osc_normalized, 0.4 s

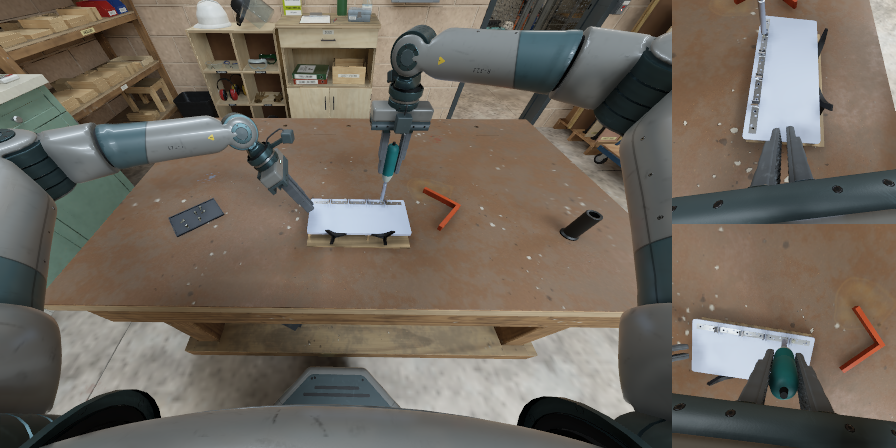R 650 -133 180, 0 0 -100, 1 -100 0, 32. L 597 90 84, -3 -51 -86, -97 -18 14, 9. Base. Camera 133 1 561, 64 1 -77, 2 -100 0

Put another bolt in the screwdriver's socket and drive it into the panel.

[0.001, 0.003, 0.000, 0.000, 0.000, 0.000, 0.99, -0.025, 0.596, -0.042, 0.251, 0.115, 0.159, 0.85, 0.000, 0.000, 0.000]
